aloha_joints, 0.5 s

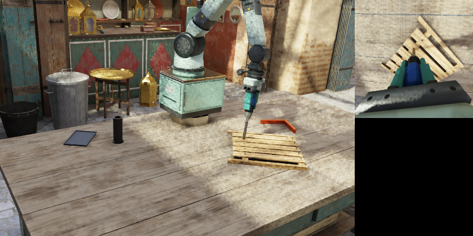R joints -23 29 -8 131 -6 21 10, 348 48 168, 2 -11 -99, -21 97 -11, 32. Camera 1391 -1048 645, -77 54 -35, 56 83 4
[-0.410, 0.514, -0.142, 2.279, -0.107, 0.363, 0.172, 0.34]

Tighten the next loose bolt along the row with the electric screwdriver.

[-0.915, 0.644, -0.423, 2.207, -0.250, 0.482, 0.570, 0.24]
